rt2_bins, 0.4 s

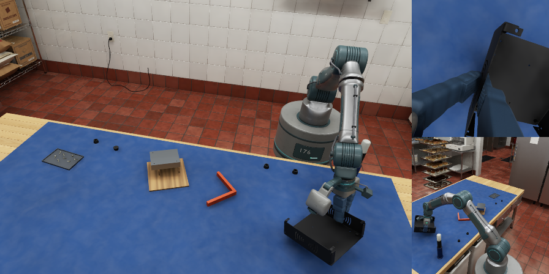R 710 45 69, 14 17 -97, 76 -65 0, 1. Base. Camera 1466 -284 884, -79 -16 -59, -23 97 3

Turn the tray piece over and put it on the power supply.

0 111 114 147 172 93 144 254 128 128 128
